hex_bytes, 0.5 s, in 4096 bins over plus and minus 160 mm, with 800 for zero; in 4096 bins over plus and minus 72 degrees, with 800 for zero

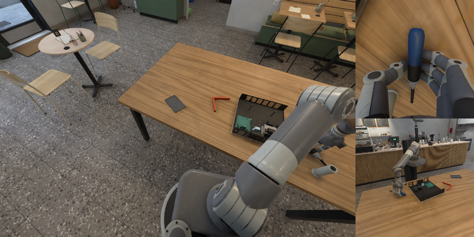R 788 764 312, 3 100 -3, 95 -2 31, 26, tips 0 -26 175, 30 23 178, 0 23 178, -30 23 178. Base. Head 12 56. Camera 788, 0 83 56, 100 0 0

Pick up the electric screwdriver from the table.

7FC805794800800800ED28007F68158008008008007EA7F98007E97F9800800800800800
